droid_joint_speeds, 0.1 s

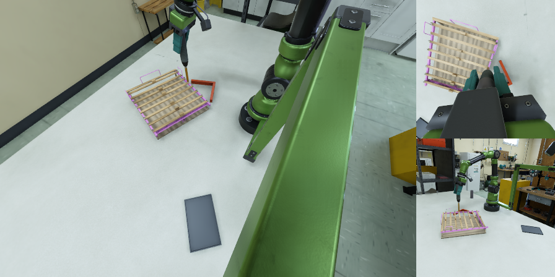R joints -7 0 -9 114 -11 55 -22, 391 -8 220, 33 3 -95, 6 -100 -1, 35. Camera 12 444 528, 23 -41 -88, -87 -49 0

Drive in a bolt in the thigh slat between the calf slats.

[0.00, 0.00, 0.00, 0.03, 0.01, -0.03, 0.00, 1.00]
